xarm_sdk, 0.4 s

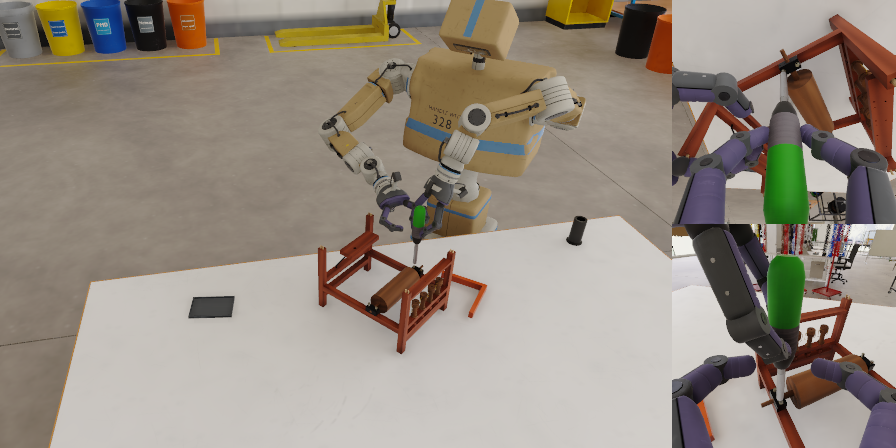R 554 56 203, 54 81 -25, 83 -55 0, 45, tips 0 -32 130, 0 30 130. L 564 78 216, 34 -23 -91, 55 83 0, 23, tips 0 21 145, 0 -19 145. Base. Camera 1643 503 1006, -70 -44 -56, -54 84 1
right.set_servo_cartesian([554.4, 55.6, 202.9, -179.4, -75.8, 55.8])
right.set_gripper_position(307)
right.move_thumb(0.0, -31.7, 129.8)
right.move_index(0.0, 30.4, 130.3)
left.set_servo_cartesian([564.2, 77.8, 216.0, -179.8, 24.1, 146.6])
left.set_gripper_position(157)
left.move_thumb(0.0, 21.1, 144.7)
left.move_index(0.0, -18.9, 145.2)
base.move(0.0, 0.0, 0.0)

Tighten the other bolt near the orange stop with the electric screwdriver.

right.set_servo_cartesian([553.3, 56.0, 192.1, -179.7, -75.8, 56.1])
right.move_thumb(0.0, -31.9, 129.8)
right.move_index(0.0, 30.5, 130.2)
left.set_servo_cartesian([563.4, 78.2, 210.4, -179.8, 24.7, 146.5])
left.set_gripper_position(57)
left.move_thumb(0.0, -1.3, 134.9)
left.move_index(0.0, 13.1, 129.1)
